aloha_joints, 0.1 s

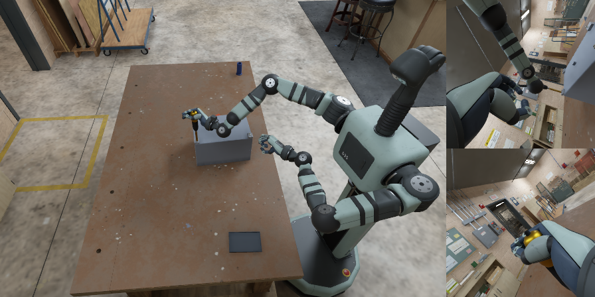R joints 107 49 31 78 -1 73 46, 657 -528 383, 98 -18 11, -19 -98 8, 0, tips 13 34 101, 18 37 104, 4 31 101, -10 38 102. L joints 79 -2 69 109 -36 54 -142, 392 -256 347, 67 -47 -57, -8 72 -69, 6, tips 14 -26 91, 15 -53 92, 5 -37 62, -9 -34 55. Torso joints 823. Base. Camera 817 465 1251, -22 -63 -75, -94 33 0
[1.385, -0.041, 1.206, 1.902, -0.631, 0.950, -2.483, 0.08, 0.014, -0.026, 0.091, 0.015, -0.053, 0.092, 0.005, -0.037, 0.062, -0.009, -0.034, 0.055, 1.861, 0.861, 0.537, 1.356, -0.022, 1.282, 0.805, 0.00, 0.013, 0.034, 0.101, 0.018, 0.037, 0.104, 0.004, 0.031, 0.101, -0.010, 0.038, 0.102, 0.823, 0.000, 0.000, 0.000]

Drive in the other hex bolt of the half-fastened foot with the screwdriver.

[1.385, -0.040, 1.208, 1.900, -0.627, 0.949, -2.481, 0.07, 0.014, -0.026, 0.091, 0.015, -0.053, 0.092, 0.005, -0.037, 0.062, -0.008, -0.034, 0.055, 1.848, 0.855, 0.534, 1.347, -0.029, 1.286, 0.813, 0.00, 0.020, 0.052, 0.093, 0.013, 0.010, 0.084, 0.005, 0.028, 0.098, -0.010, 0.038, 0.102, 0.823, 0.000, 0.000, 0.000]
